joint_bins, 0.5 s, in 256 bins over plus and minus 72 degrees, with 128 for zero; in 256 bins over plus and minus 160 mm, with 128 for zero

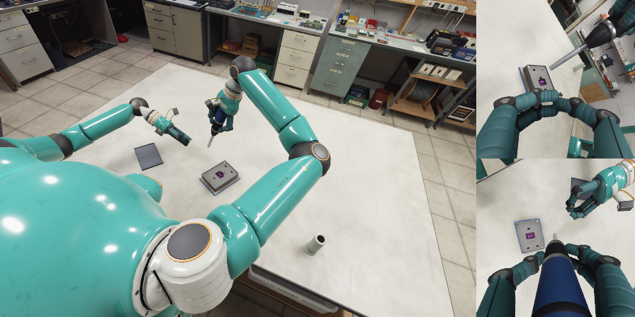R joints 90 46 -51 91 95 -90 5, 507 -48 1038, 3 32 -95, 51 81 29, 27, tips 0 -23 145, 12 21 146, -12 21 146. L joints 43 42 -23 94 105 -68 81, 475 62 921, 0 -90 -43, -61 -33 72, 0, tips 0 5 128, 12 -4 130, -12 -3 130. Torso joints 467. Base. Camera -33 -307 1530, 64 20 -74, 38 -92 8

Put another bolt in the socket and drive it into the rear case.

128 126 134 132 132 132 126 24 128 128 128 128 128 128 128 128 128 128 128 128 128 128 128 128 0 128 128 128 128 128 128 128 128 128 128 128 128 128
